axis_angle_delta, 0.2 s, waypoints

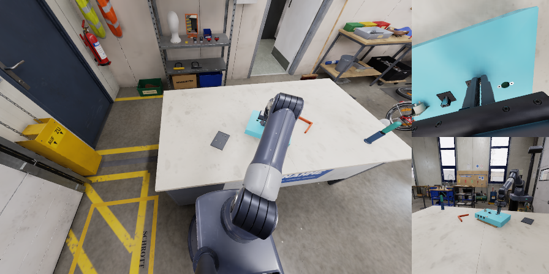R 635 -341 84, 19 -11 -98, 52 86 1, 6. Base. Head -6 54. Camera 15 145 843, 58 -6 -81, -10 -99 0

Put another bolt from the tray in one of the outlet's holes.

position: 0.0 0.0 -0.2; gripper: 0.5
base: 0.0 0.0 0.0
